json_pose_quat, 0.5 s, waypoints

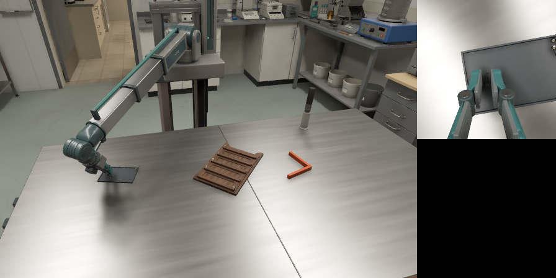R 645 -441 31, -49 24 -84, 43 90 0, 12. Base. Camera 1616 -243 773, -81 20 -55, 24 97 0
{"arm": {"position": [0.645, -0.441, 0.031], "rotation": [0.278, -0.211, -0.935, -0.064], "gripper": 0.012}, "base": [0.000, 0.000, 0.000]}

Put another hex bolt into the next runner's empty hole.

{"arm": {"position": [0.646, -0.441, 0.020], "rotation": [0.278, -0.212, -0.935, -0.064]}}
